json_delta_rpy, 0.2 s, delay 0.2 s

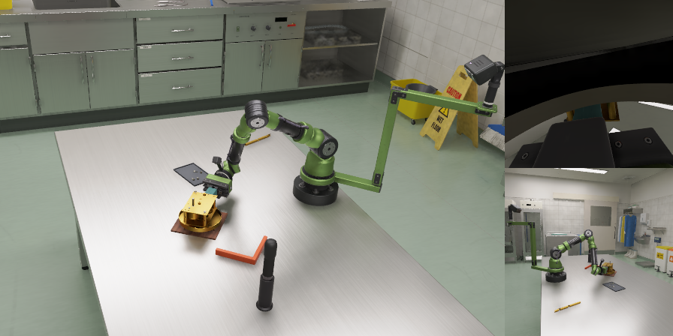R 317 -313 57, 99 -3 -15, 3 100 0, 1. Camera 1715 333 1079, -82 -28 -50, -36 93 7

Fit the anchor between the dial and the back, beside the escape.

{"arm": {"grip": 0.09}}
